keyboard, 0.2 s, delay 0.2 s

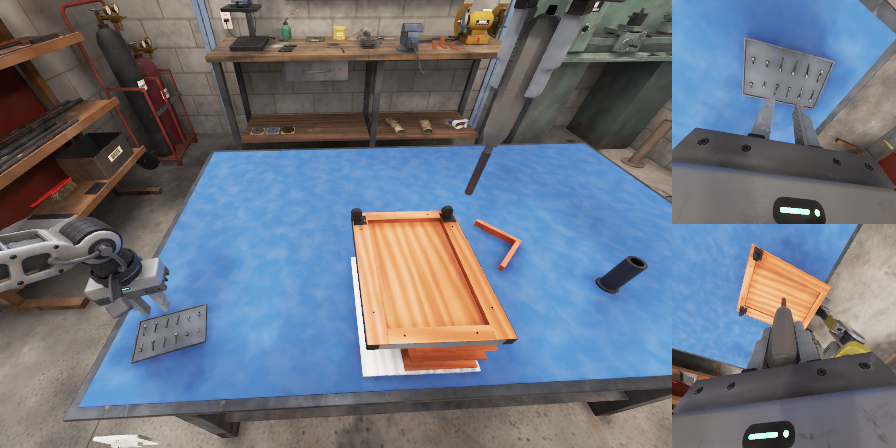R 207 98 330, 0 100 0, 64 1 -77, 29. L -380 518 273, 0 100 0, -95 0 -30, 26. Base. Head 0 45. Camera 1364, 0 71 71, 100 0 0

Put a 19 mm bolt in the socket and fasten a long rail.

R> x29 L> a4 f17 w3 e2 x14
